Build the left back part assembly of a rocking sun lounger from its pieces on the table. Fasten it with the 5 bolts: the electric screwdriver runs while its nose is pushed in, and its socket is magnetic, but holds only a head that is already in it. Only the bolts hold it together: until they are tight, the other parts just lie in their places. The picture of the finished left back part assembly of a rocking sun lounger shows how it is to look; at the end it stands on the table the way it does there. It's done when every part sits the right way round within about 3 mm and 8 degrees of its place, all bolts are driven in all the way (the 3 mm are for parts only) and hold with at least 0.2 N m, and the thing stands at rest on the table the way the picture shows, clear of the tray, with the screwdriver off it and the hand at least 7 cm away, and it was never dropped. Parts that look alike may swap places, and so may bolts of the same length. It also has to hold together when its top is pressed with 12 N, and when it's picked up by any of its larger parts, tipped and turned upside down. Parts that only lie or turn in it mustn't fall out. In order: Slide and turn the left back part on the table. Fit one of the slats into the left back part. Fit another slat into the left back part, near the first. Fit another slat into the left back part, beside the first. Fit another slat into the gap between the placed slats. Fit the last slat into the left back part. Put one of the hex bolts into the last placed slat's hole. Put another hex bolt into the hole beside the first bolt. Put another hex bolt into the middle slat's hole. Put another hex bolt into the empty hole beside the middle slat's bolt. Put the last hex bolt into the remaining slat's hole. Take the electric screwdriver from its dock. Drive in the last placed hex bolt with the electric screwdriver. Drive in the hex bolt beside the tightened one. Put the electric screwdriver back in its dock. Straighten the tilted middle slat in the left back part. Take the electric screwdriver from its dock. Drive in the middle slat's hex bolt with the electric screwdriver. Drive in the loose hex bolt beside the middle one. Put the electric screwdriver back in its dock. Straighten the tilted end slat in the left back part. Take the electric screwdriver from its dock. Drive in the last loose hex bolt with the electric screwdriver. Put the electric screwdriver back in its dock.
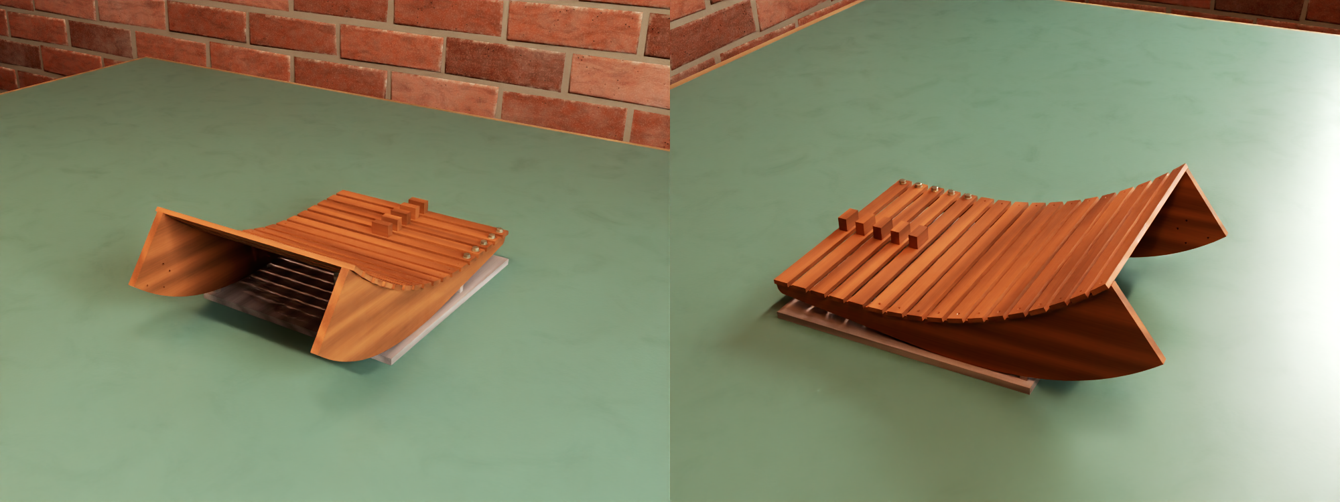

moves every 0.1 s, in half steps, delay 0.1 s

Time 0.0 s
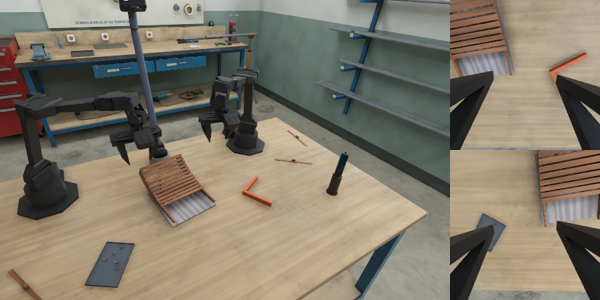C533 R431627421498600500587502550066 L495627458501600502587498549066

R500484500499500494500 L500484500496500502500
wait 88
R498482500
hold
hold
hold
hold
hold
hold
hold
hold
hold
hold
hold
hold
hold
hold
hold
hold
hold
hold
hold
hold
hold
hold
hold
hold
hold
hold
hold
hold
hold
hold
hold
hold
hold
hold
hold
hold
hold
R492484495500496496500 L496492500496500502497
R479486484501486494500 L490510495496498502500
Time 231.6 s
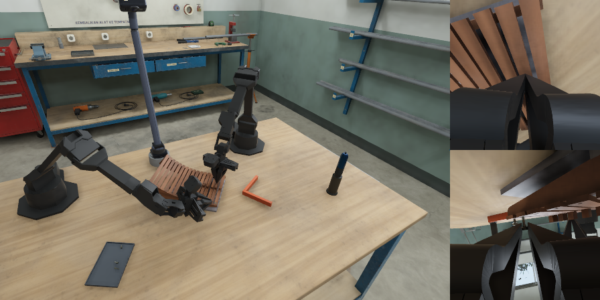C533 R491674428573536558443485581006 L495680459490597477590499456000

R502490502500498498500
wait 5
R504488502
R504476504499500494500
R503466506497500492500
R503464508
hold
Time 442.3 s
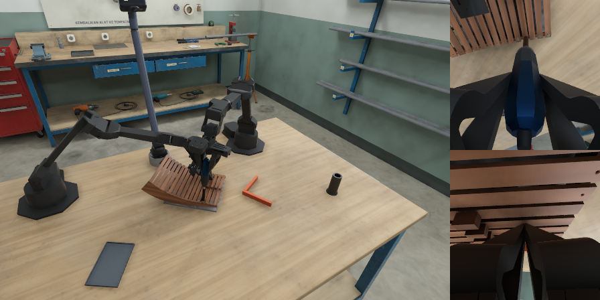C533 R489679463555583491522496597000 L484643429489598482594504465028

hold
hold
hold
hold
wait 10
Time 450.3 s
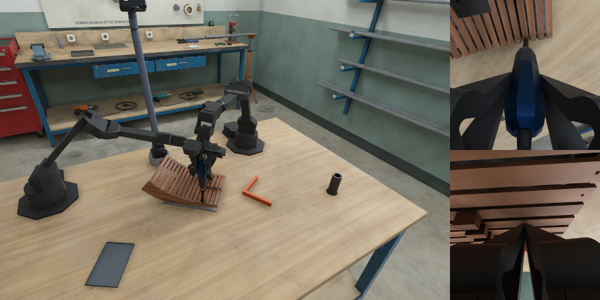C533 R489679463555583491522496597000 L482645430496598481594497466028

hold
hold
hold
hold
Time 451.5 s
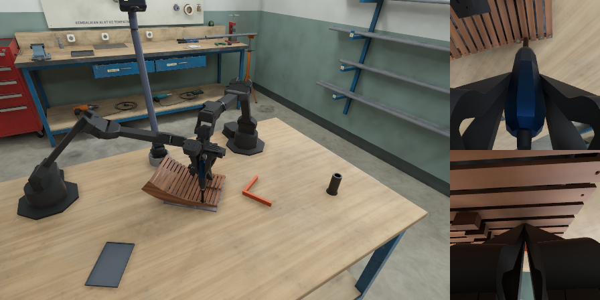C533 R489679463555583491522496597000 L482645430496598481594497466028

hold
hold
hold
hold
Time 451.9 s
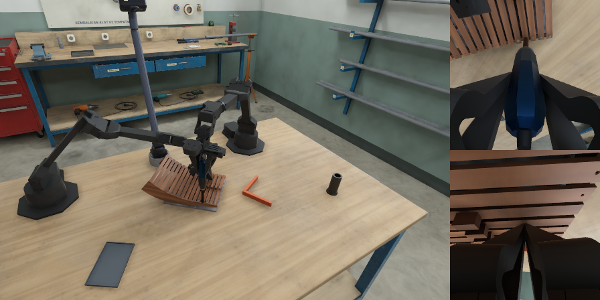C533 R489679463555583491522496597000 L482645430496598481594497466028

hold
hold
hold
hold
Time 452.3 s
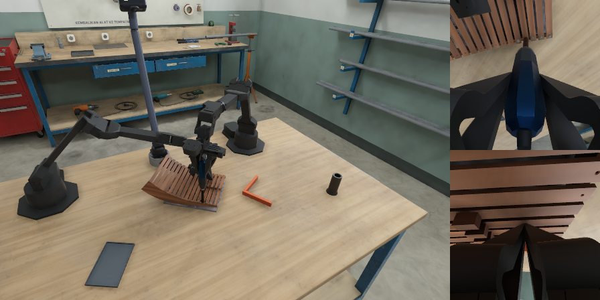C533 R489679463555583491522496597000 L482645430496598481594497466028

hold
hold
hold
hold
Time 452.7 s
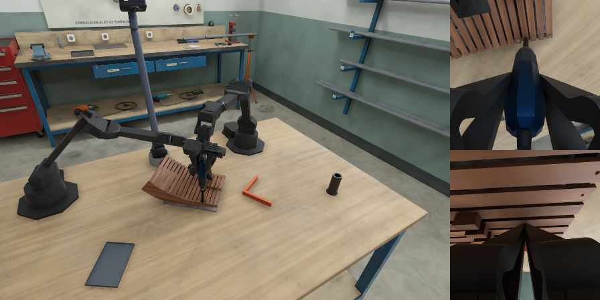C533 R489679463555583491522496597000 L482645430496598481594497466028

hold
hold
hold
hold
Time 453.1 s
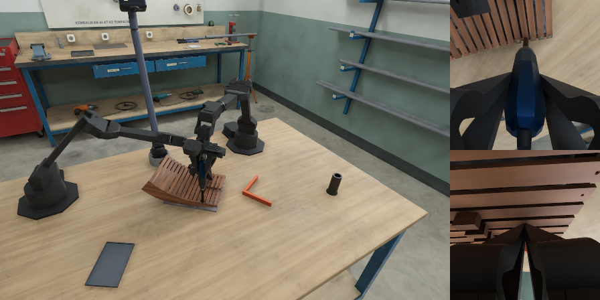C533 R489679463555583491522496597000 L482645430496598481594497466028

R496498498
R492510495500502504500
R489522493499502508500 L497526510508502497500
R484530495 L500500504502500500500
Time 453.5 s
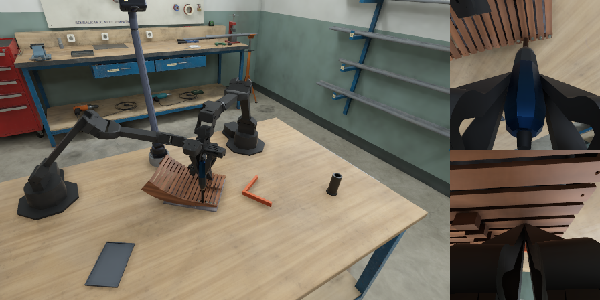C533 R489679463555583491522496597000 L482645430496598481594497466028

R480536494499502510500 L502472498494500503500
R480538494 L504454496490498505500
L504442494
R480538494499502512500 L505448490
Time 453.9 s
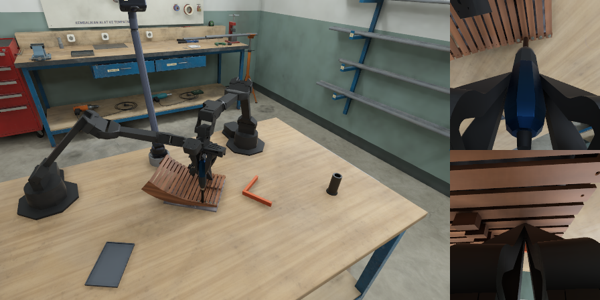C533 R489679463555583491522496597000 L482644430496598480594497466028

L505452490494498503500
L507452489
R482532496499502510500 L509454489494500501500
R494502498500502504500 L515456485494502503500
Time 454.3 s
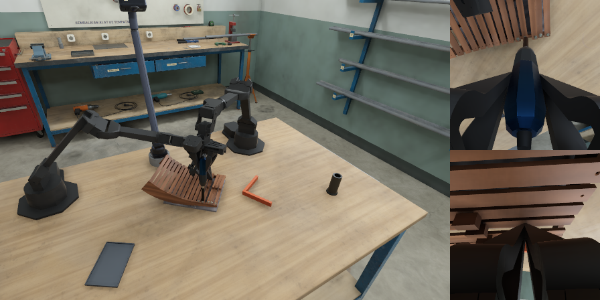C533 R489679463555583491522496597000 L483641430496598481594497466028

R504468498500500496500 L519460484
R510446499503500492500 L519466484
R514432499503500490500
R522438496 L507470491
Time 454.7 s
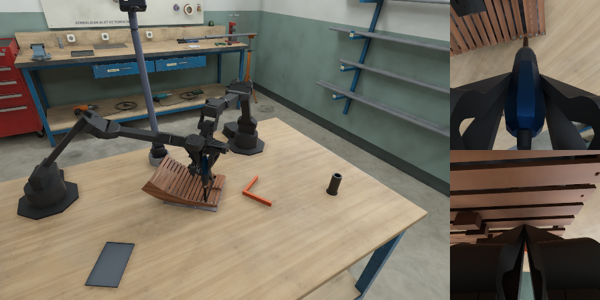C533 R489679463555583491522496597000 L485640428495598481594498465028

R533448491501500492500
R535458489
R531478487501502494500
R521490488
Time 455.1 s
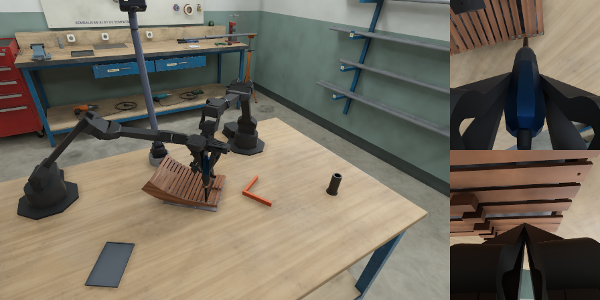C533 R492676463555583491522496598000 L485640428495598481594498466028

R515492491501502494500
R512492495501502494500
R510488495
R508490497502502496500
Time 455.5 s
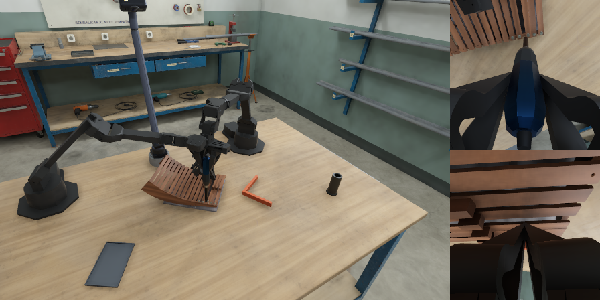C533 R493679462555583490522496597000 L485640428495598481594498466028

R506488497
R504492500502502498500
R502496504500500500500
R500500504
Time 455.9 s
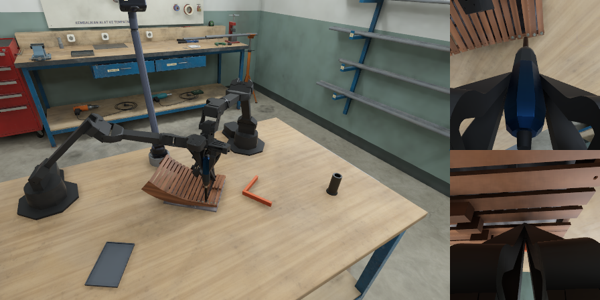C533 R493679462555583491523496597000 L485640428495598481594498466028

R498504504500500502500
R498504504
hold
R500498504
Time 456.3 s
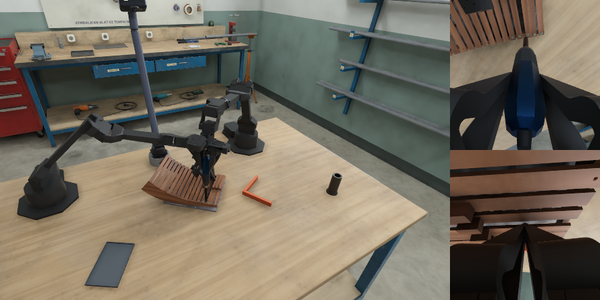C533 R493680462555583490523496597000 L485640428495598481594498466028

R502494504500500500500
R502492504
hold
hold
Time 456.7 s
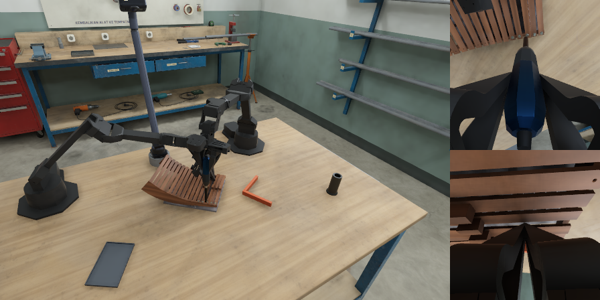C533 R492680462554584490523497597000 L485640428495598481594498466028

hold
hold
hold
hold
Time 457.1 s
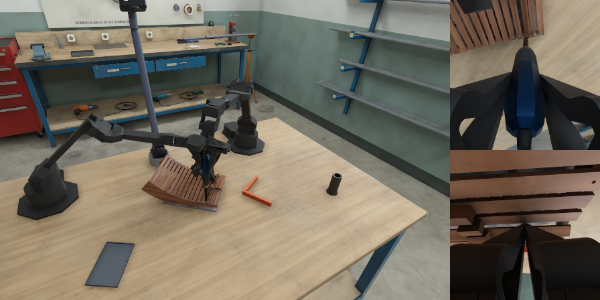C533 R492680462554584490523497597000 L485640428495598481594498466028

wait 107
R504488502
R504474498501500494500
R507454493503502492500
R507446491501502490500
